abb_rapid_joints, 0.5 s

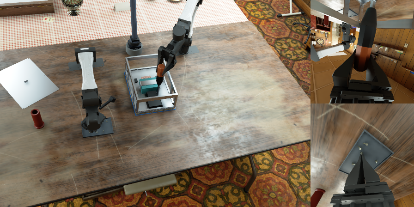R joints -4 51 56 75 88 42, 496 -299 776, -3 3 -100, 73 68 0, 2. L joints 35 -11 123 -2 76 -5, 392 25 965, 61 -72 -33, 76 65 0, 34. Camera 1401 -410 2071, -58 25 -78, 29 95 9
T_ROB_R: MoveAbsJ [-4.4,50.7,56.3,75.1,88.4,42.3], vmax, fine, tool0;
T_ROB_R: g_MoveTo 2.0;
T_ROB_L: MoveAbsJ [34.8,-11.1,123.0,-1.9,76.2,-5.0], vmax, fine, tool0;
T_ROB_L: g_MoveTo 33.8;

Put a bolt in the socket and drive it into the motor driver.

T_ROB_R: MoveAbsJ [-5.9,45.7,63.2,75.3,80.9,45.3], vmax, fine, tool0;
T_ROB_R: g_MoveTo 0.0;
T_ROB_L: MoveAbsJ [37.7,-15.3,118.1,4.6,79.2,-4.7], vmax, fine, tool0;
T_ROB_L: g_MoveTo 23.8;
